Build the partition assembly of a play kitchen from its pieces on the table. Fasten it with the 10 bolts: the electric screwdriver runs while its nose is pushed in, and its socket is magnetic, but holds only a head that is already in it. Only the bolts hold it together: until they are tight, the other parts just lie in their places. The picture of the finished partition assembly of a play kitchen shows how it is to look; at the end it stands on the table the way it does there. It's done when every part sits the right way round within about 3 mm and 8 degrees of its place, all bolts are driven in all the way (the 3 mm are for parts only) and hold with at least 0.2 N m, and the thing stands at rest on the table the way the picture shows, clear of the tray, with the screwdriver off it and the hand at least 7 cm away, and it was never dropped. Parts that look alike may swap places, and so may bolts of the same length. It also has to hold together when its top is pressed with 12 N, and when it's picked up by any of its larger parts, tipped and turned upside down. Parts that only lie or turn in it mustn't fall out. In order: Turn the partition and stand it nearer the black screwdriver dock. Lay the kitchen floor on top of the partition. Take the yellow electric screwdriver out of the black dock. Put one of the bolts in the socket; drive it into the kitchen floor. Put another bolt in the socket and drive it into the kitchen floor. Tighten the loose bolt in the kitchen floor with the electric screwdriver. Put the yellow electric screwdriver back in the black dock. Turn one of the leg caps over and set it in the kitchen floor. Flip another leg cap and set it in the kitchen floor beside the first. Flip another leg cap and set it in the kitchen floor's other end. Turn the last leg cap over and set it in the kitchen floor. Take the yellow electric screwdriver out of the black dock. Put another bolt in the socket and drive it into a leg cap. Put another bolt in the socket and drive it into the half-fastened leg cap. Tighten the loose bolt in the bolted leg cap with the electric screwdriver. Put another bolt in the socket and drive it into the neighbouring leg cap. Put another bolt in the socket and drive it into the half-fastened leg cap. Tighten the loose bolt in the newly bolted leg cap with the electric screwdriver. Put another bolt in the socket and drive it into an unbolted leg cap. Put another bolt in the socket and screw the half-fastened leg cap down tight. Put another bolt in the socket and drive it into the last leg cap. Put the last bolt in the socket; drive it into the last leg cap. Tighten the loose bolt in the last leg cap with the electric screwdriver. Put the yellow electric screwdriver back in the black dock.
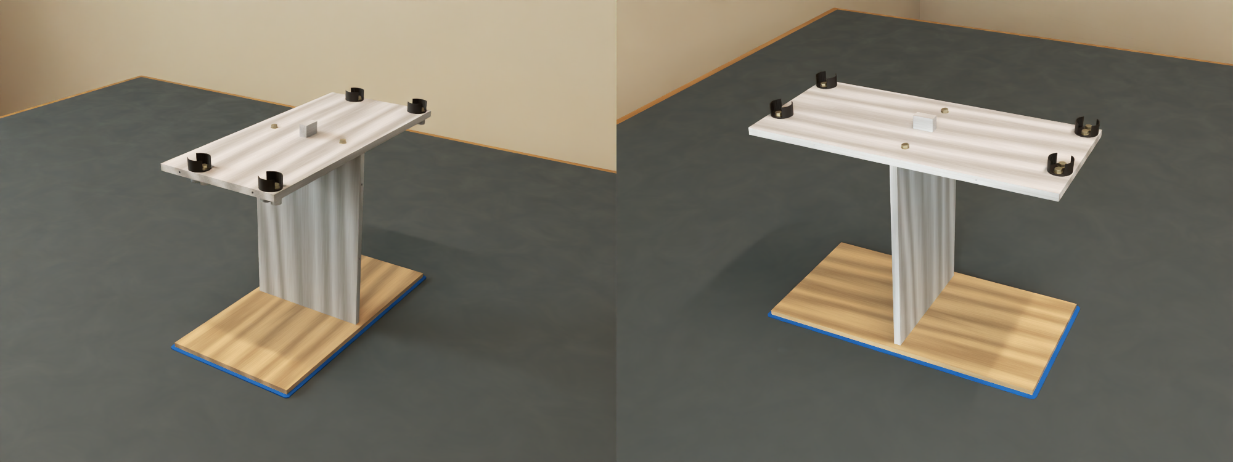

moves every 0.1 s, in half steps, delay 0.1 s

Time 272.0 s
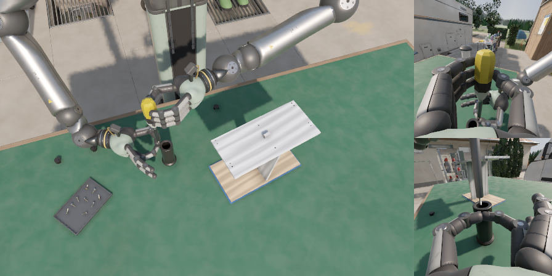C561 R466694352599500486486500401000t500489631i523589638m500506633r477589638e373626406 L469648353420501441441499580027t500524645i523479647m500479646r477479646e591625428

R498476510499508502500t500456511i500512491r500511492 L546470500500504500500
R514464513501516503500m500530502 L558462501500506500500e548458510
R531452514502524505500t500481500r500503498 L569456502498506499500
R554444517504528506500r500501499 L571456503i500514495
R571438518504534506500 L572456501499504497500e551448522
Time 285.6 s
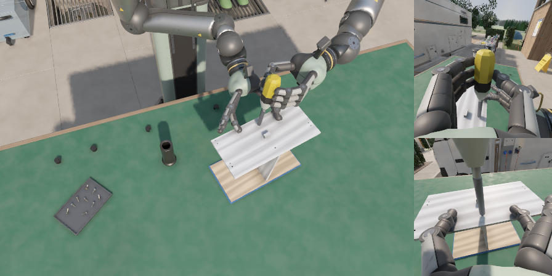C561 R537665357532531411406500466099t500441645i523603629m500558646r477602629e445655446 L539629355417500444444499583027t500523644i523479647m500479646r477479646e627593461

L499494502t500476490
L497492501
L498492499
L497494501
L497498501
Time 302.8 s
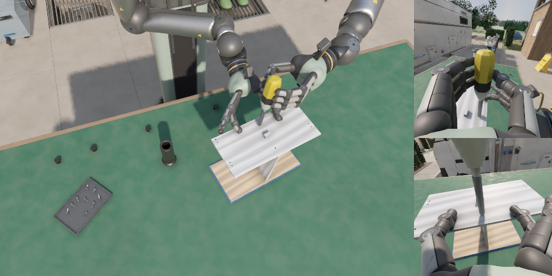C561 R537665357532531410406500466100t500440645i523603629m500558646r477602629e445655446 L540630356417500444444499583027t500523644i523479647m500479646r477479646e626593460

hold
hold
Rt500499499 Lm500515495
hold
Rt500501500
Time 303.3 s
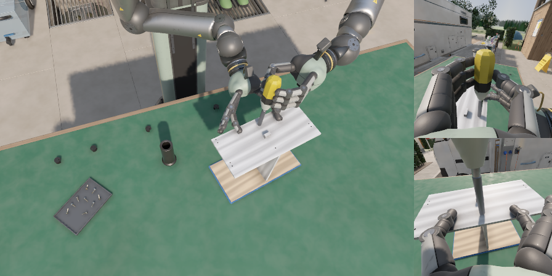C561 R537665357532531410406500466100t500441645i523603629m500558647r477602629e445655446 L540630356417500444444499583027t500523644i523479647m500479646r477479646e626593460

Rt500504501i500497503m500495500r500498502
Ri500495504r500496504
Rt500504501i500494505r500495504
Ri500494505r500494505
Rt500501500i500495504m500498500r500494505
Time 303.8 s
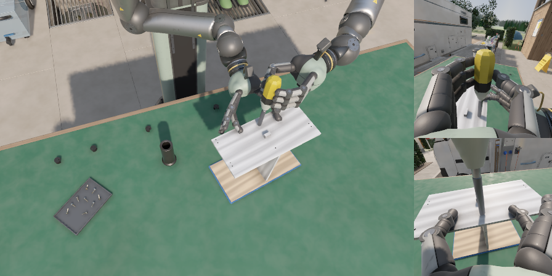C561 R537665357532531410406500466095t500442645i523598633m500555647r477598633e445655446 L540631356417500444444499583027t500523644i523479647m500479646r477479646e626593460

Rm500499500
Rt500499500i500499501r500498501
Ri500501499m500501500r500502498
Ri500503498
Ri500503497r500504497
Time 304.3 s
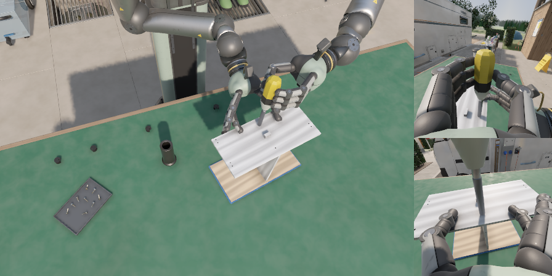C561 R537665357532531410406500466096t500442645i523595636m500555647r477594636e445655446 L540631356417500444444499583027t500523644i523479647m500479646r477479646e626593460

Ri500503497r500503498
Ri500503498r500503498
Rt500499500i500503498 Lt500477491
Rr500501499
Ri500501499m500502500r500501499
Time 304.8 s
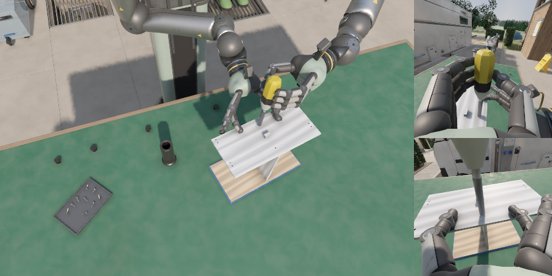C561 R537665357532531410406500466096t500442645i523600631m500555647r477599632e445655446 L540631356417500444444499583027t500523644i523479647m500479646r477479646e626593460

hold
L497500501
L497498501
L497496501
L497496501
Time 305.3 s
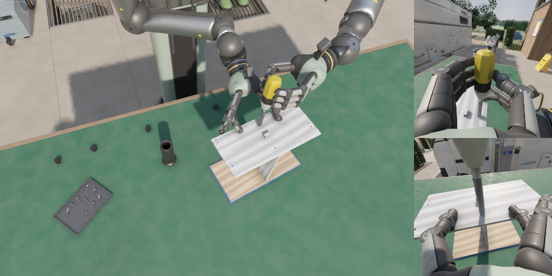C561 R537665357532531410406500466096t500442645i523599633m500556647r477600631e445655446 L540630356417500444444499583027t500523644i523479647m500479646r477479646e626593460

L497494501
L497490501
L497484501
L497478501
Ri500503497 L497480501
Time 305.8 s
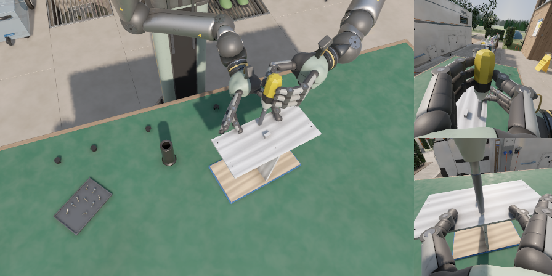C561 R537665357532531410406500466097t500442645i523599633m500556647r477600631e445655446 L540628355417501444444499583027t500524644i523479647m500479646r477479646e627592461

R496502500 L497480501
R496496500 L497480501
R497492501 L497484501
R497492501
Rt500499500i500503498r500502498
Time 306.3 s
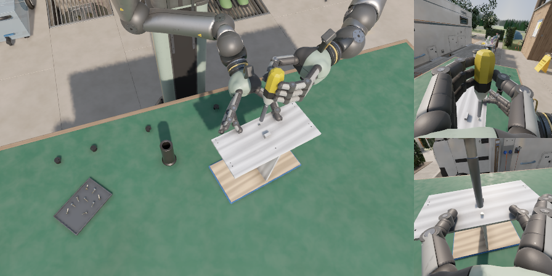C561 R537665357532531411406500466098t500441645i523598633m500557647r477600631e445655446 L540624355417501444444499583027t500524644i523479647m500479646r477479646e627590462

hold
Ri500504496m500501500r500502498
Ri500503497
hold
hold
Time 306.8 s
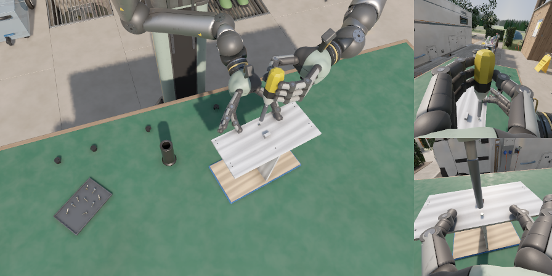C561 R537664357532531411406500466099t500441645i523601630m500558647r477602629e445655446 L540624356417500444444499583027t500524644i523479647m500479646r477479646e627590462

hold
hold
hold
hold
hold
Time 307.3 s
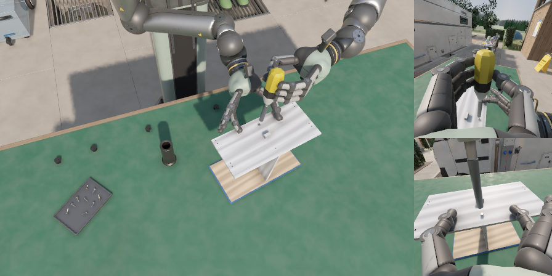C561 R537664357532531411406500466099t500440645i523602629m500558647r477602629e445655446 L540624355417500444444499583027t500524644i523479647m500479646r477479646e627590462

hold
hold
hold
hold
hold
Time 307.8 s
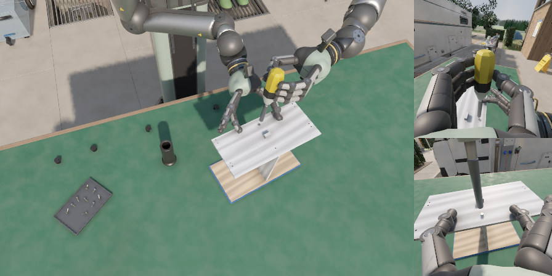C561 R537664357532531411406500466099t500440645i523602629m500558647r477602629e445655446 L540624355417500444444499583027t500524644i523479647m500479646r477479646e627590462

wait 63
Li500514496
hold
hold
Lm500515494
hold
hold
hold
hold
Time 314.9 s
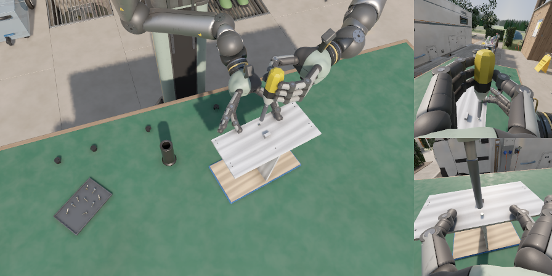C561 R537664357532531411406500466099t500440645i523602629m500558647r477602629e445655446 L540624355417500444444499583027t500524644i523479647m500479646r477479646e627590462

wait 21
Li500515495
hold
hold
hold
hold
hold
hold
hold
R497496507
R494492515t500501500m500501500
R487488525t500504500m500498500e493500510 L497496503
R480484537t500507500m500494500 Lm500514495
R467484540499498502500t500510500m500491500 L491496500
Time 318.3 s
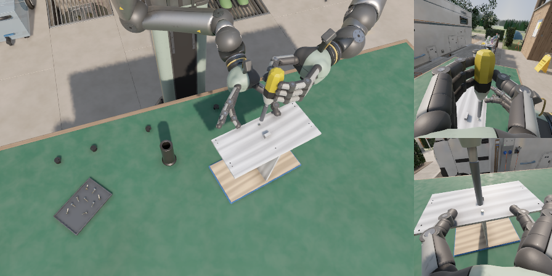C561 R535663360532531411406500466097t500442645i523602629m500557647r477602629e444655448 L540624356417500444444499583027t500524644i523479647m500479646r477479646e627590462

R452490534498492504500t500510500m500489500 L482498501502500501500
R436500516498486504500m500489498e411504489 L467500501504500500500
R419510495498482505500t500505500m500489493 L451502496506500501500
R410518476496480509500t500505498m500489489 L437506494506500501500r500513496
R406524465497478512500t500506495m500490486 L427510497509500500500e486514461
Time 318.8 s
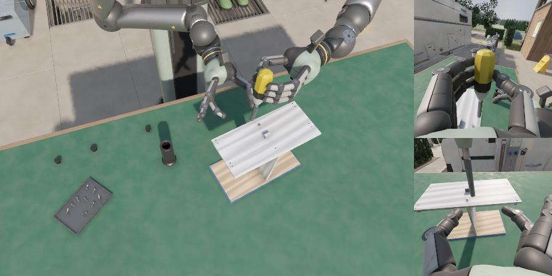C561 R517664364542532415411494454068t500453645i523602629m500538641r477602629e416654445 L530626355417502444444495583027t500524644i523479647m500479646r477479646e626593457

R407526459497476512500t500508492m500490490 L425512496509498500500
R405526457497476512500t500508489m500490494e354440414 L426514494507498499500
R409526454498478510500t500509487m500490498 L426518494507500499500
R411526450497478512500t500510490m500490499 L427520492506500501500e472526449
R414524447499478513500t500508494m500490499 L428520490504498500500
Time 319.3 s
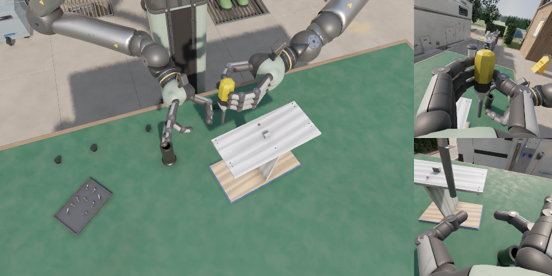C561 R492671351556535425425484436039t500467631i523602629m500523631r477602629e379637425 L510631352418507444443489582027t500524644i523479647m500479646r477479646e620599445

R413524444501478513500t500506498m500489500 L428522490505498498500
R413520444501476513500t500505500m500495500 L428524490505498498500
R411516444503474514500t500505501m500495500 L430526491505498498500e458528451
R415518445506474520500t500507501 L430526491503498497500
R415518445508474526500t500509501 L430526491503500497500
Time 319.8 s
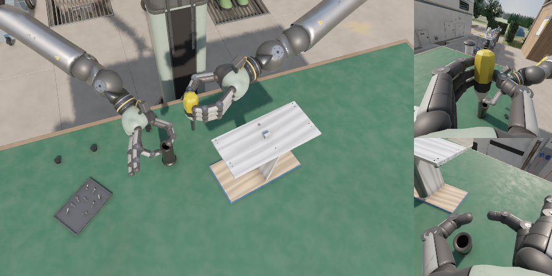C561 R471677337565544438442476422022t500474629i523602629m500514631r477602629e363614411 L492638349419511443442487580027t500524644i523479647m500479646r477479646e611606434

R416522448511474531500t500511500 L432528492505500498500
R418526449513472536500t500501499i500499501m500496499r500498502 L434526491503498497500e447526462
R421532452515472541500t500500498i500495504m500496498r500495504 L436526492503498497500
R421538457515472546500t500499499i500494505r500494505 L442524492503498497500
R423544462514472548500i500494505r500494505 L454522495
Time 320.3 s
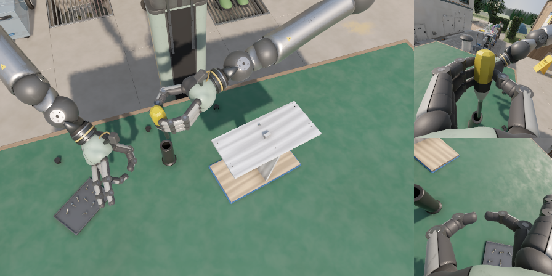C561 R447686323559571460472472408012t500481628i523600631m500510629r477600631e359597400 L473646346419515443441485579027t500524644i523479647m500479646r477479646e597614423

R425544463516472548500t500501500i500494505r500494504 L469516497e469512482
R424542460515472550500i500493505r500494505 L483512499
R425542461515472550500t500501499r500494504 L496508500
R427544462515474550500r500495503 L501504503502500501500
R430544465514474548500t500501500i500497502r500498501 L500498504
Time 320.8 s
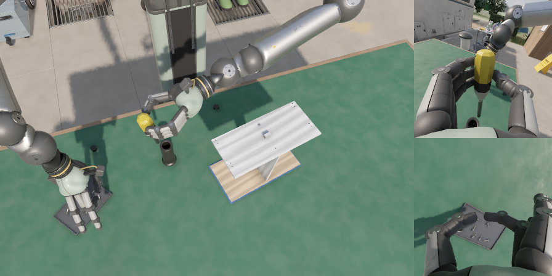C561 R423700310525596486511482402010t500482628i523591638m500509629r477590639e374604382 L467651344420516442440485579027t500524644i523479647m500479646r477479646e590618420

R442540473513478541500i500498501r500499501
R456536481510484533500
R473528488506488522500
R486520496501494512500t500504501i500512491m500504502r500512491
R495510502499498506500r500511491
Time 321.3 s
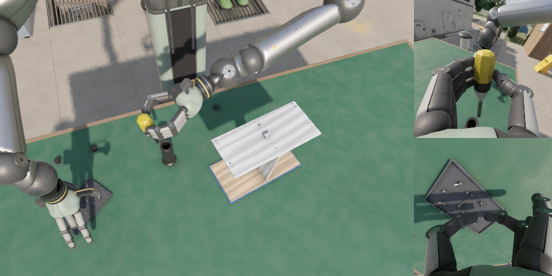C561 R412708305503600495527495404009t500482628i523589639m500509629r477590639e387607372 L466650344420516442440484579027t500524644i523479647m500479646r477479646e590618420

Rm500503502r500510492
R503498503i500506496r500505495
Ri500504497
hold
R501498503
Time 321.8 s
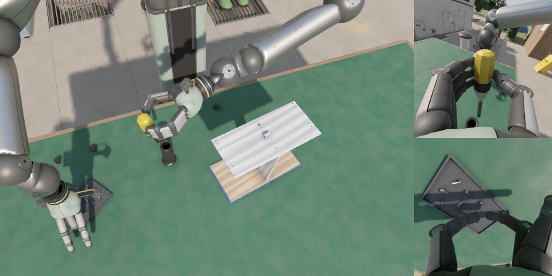C561 R411709305501600495528495404009t500486629i523603629m500512631r477602629e389608371 L466650344420516442440484579027t500524644i523479647m500479646r477479646e590618420

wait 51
R503500503
R507512505
R507520505
R505518504
R503512503
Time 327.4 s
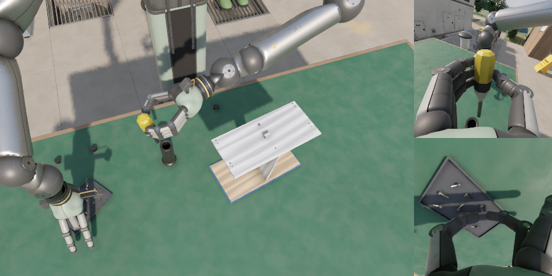C561 R412713305501600495528495404009t500486629i523603629m500512631r477602629e391609371 L466650344420516442440484579027t500524644i523479647m500479646r477479646e590618420

R500506504
R500502504
hold
Lm500513496
hold
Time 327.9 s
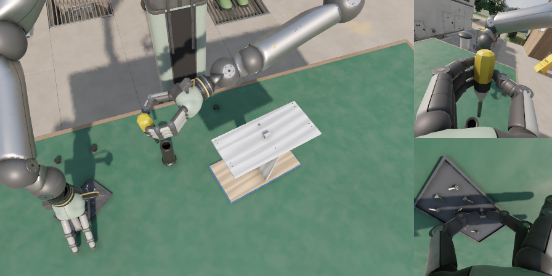C561 R412715305501600495528495404009t500486629i523603629m500512631r477602629e391610371 L466650344420516442440484579027t500523644i523479647m500479646r477479646e590618420

Li500515494r500514495
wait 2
Li500515495
R501500503
R501504503
R501506503
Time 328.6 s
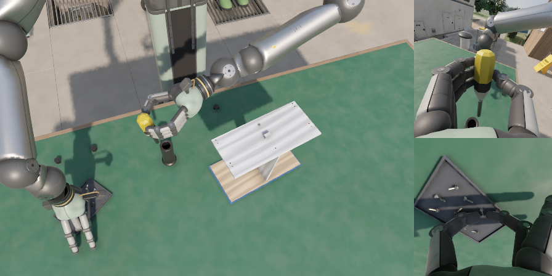C561 R412715305501600495528495404009t500486629i523603629m500512631r477602629e391610371 L466650344420516442440484579027t500524644i523480647m500479646r477479646e590618420

R501506503
R501508503
R501508503t500499501
Rt500502501m500496500
Rt500503502
